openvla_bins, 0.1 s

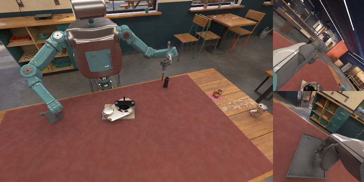R -629 182 1007, -25 75 62, -39 -66 64, 6, tips 17 32 106, 18 62 108, 6 44 74. L 146 -196 874, -92 26 -28, -38 -66 65, 0, tips 66 -95 80, 22 -46 79, 5 -46 78. Base. Camera 850, 1 -70 -71

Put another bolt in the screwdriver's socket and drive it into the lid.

128 129 129 128 128 128 16 128 128 128 128 128 128 128 128 128 128 128 128 128 128 128 0 128 128 128 128 128 128 128 128 128 128 128 128
